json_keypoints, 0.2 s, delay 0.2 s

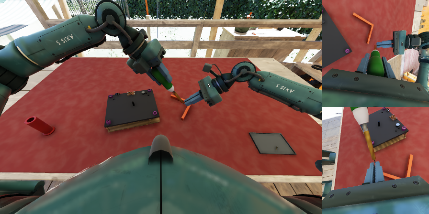R 421 -117 134, 0 72 -69, 100 -1 -1, 4. L 422 -10 248, 0 -59 -81, -36 -76 55, 34. Base. Head 0 50. Camera 107 0 476, 64 0 -77, 0 -100 0
{"right": {"points": [420.1, -202.9, 217.1, 408.7, -116.4, 133.9, 432.3, -116.6, 133.8]}, "left": {"points": [421.9, 60.4, 344.7, 412.7, -30.7, 262.5, 432.1, 10.4, 232.7]}, "base": [0.0, 0.0, 0.000], "head": [0.000, 0.872]}

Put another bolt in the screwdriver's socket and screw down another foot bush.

{"right": {"points": [392.4, -263.4, 232.7, 379.6, -185.0, 141.6, 405.9, -193.8, 134.8]}, "left": {"points": [419.8, 60.6, 364.7, 416.6, 0.4, 260.4, 424.1, 18.1, 252.0]}, "base": [0.0, 0.1, 0.000], "head": [0.000, 0.871]}
